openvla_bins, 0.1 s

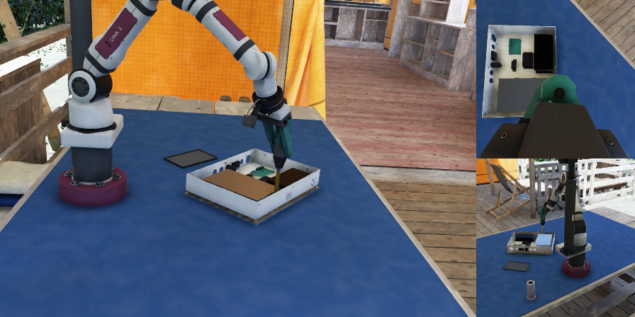R 107 -21 1182, 25 73 64, 73 29 -62, 34. Camera 557, 8 -93 -35

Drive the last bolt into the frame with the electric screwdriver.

128 130 129 128 128 128 1
